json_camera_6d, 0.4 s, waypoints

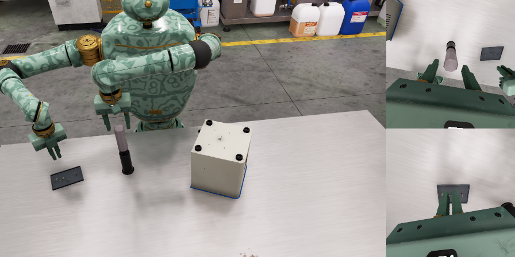R -515 101 1121, 0 75 66, 78 -41 47, 7. L -258 -9 1031, 1 75 67, -99 10 -10, 56. Base. Camera 1667, 0 -75 -66
{"right": {"position": [-0.515, 0.101, 1.121], "rotation": [-0.622, -0.520, 0.586, 0.783, -0.412, 0.466], "gripper": 0.007}, "left": {"position": [-0.258, -0.009, 1.031], "rotation": [0.141, 0.659, -0.739, -0.990, 0.099, -0.101], "gripper": 0.056}, "base": [0.000, 0.000, 0.000]}

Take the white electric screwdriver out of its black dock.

{"right": {"position": [-0.515, 0.101, 1.121], "rotation": [-0.622, -0.521, 0.584, 0.783, -0.413, 0.466], "gripper": 0.009}, "left": {"position": [-0.260, 0.042, 1.075], "rotation": [0.141, 0.658, -0.740, -0.990, 0.097, -0.102], "gripper": 0.056}, "base": [0.000, 0.000, 0.000]}
